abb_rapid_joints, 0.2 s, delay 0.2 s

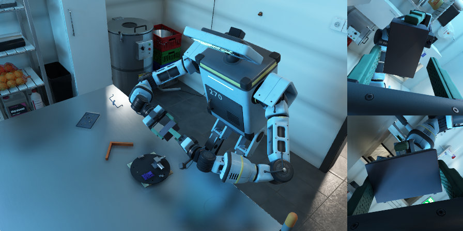R joints 76 36 -57 100 124 -53 -31, 469 -6 270, -13 96 -23, -86 0 50, 87. L joints 65 42 -54 103 139 -43 -138, 469 39 270, 0 -100 0, 50 0 86, 69. Torso joints 446. Base. Camera 1125 766 1113, -53 -60 -60, -77 63 5
T_ROB_R: MoveAbsJ [75.6,36.2,-57.5,99.5,124.4,-52.7,-31.2], vmax, fine, tool0;
T_ROB_R: g_MoveTo 86.6;
T_ROB_L: MoveAbsJ [65.3,42.2,-53.6,103.3,139.4,-42.7,-137.9], vmax, fine, tool0;
T_ROB_L: g_MoveTo 69.4;
Set_torso [445.9];
Set_base [0.0,0.0,0.0];

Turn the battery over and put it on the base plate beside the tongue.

T_ROB_R: MoveAbsJ [75.5,36.2,-57.5,99.5,124.5,-52.6,-31.3], vmax, fine, tool0;
T_ROB_R: g_MoveTo 76.7;
T_ROB_L: MoveAbsJ [63.0,45.1,-50.2,103.3,141.2,-46.4,-139.2], vmax, fine, tool0;
Set_base [0.0,0.2,0.0];
